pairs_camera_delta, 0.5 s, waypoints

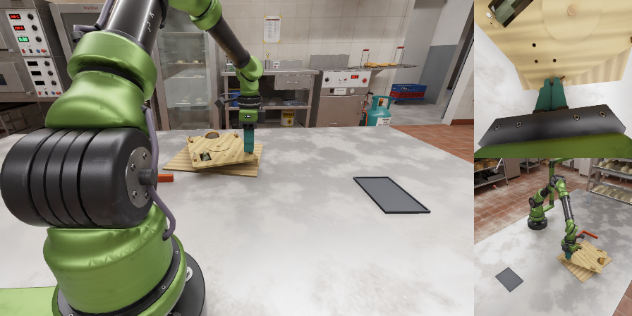R 37 -33 672, 2 91 42, 12 -42 90, 5. Camera 314, -1 -90 -43

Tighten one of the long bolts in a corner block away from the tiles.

position x=-1 y=+0 z=+1 rotation rx=+0.1 ry=+2.0 rz=+1.0 grip=+7
